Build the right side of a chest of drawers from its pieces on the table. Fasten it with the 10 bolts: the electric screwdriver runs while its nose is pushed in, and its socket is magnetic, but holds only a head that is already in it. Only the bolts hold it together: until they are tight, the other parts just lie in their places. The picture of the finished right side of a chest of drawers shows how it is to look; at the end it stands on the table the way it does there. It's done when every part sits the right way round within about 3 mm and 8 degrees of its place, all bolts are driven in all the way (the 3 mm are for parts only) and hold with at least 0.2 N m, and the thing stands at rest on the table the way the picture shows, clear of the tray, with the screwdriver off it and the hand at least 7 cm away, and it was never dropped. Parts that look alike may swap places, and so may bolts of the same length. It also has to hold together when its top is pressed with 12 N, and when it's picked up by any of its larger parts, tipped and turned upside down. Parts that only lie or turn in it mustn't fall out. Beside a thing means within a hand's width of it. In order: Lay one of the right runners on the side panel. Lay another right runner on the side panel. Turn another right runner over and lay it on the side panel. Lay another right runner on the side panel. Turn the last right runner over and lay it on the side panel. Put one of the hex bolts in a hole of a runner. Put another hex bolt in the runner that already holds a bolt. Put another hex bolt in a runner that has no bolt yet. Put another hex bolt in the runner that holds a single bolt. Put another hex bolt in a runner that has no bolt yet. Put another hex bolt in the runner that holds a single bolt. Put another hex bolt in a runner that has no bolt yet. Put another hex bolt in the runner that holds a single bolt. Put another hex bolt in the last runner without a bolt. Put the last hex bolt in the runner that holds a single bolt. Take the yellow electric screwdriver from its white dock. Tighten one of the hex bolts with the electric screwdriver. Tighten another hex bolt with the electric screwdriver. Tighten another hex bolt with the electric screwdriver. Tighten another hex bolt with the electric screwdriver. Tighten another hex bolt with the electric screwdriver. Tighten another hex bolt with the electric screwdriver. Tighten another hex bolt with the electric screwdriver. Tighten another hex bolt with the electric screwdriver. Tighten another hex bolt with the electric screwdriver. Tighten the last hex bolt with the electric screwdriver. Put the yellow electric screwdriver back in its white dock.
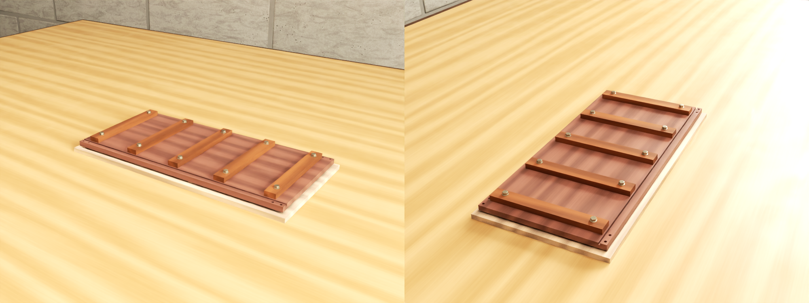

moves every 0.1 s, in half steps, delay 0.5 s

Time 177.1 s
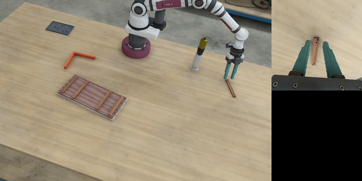C548 R652749504502596471600501509030

hold
hold
R500500500500500500497
hold
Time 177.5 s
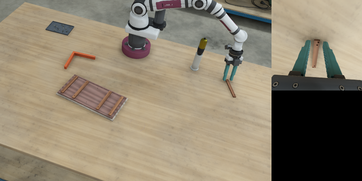C548 R652753504502596471600501509030

hold
R500500500500500500497
hold
R500500500500500500497
hold
